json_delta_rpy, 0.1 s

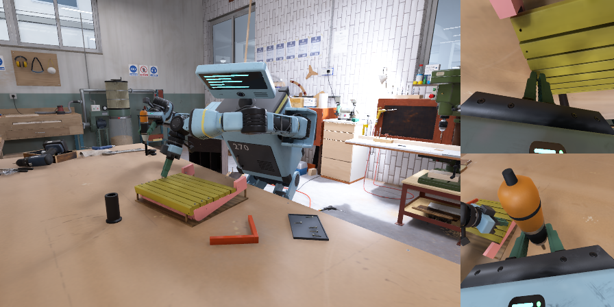R 513 -322 989, 75 34 -57, 42 -91 1, 35. L 585 -108 842, 41 -10 -91, 44 89 10, 6. Base. Camera 1240 719 1153, -78 -59 -22, -60 80 0

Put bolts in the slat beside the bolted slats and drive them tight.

{"right": {"grip": 0.00}, "left": {"position": {"x": 0.0, "y": 0.0, "z": -0.4}, "grip": 0.00}}
